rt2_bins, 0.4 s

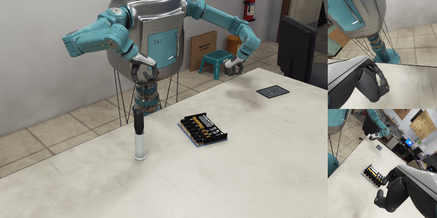R 494 -405 268, 1 0 -100, 34 94 0, 7, tips 18 31 107, 18 63 108, 6 44 74. L 409 269 76, 2 33 -94, 73 64 24, 0, tips 18 -38 105, 19 -56 108, 6 -45 63. Base. Camera 1441 -1169 823, -65 59 -48, 67 74 0

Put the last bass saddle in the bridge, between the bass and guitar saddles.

0 128 128 128 128 128 128 237 128 128 128 128 128 128 128 128 128 128 128 128 128 128 128 255 128 128 128 128 128 128 128 128 128 144 40 127
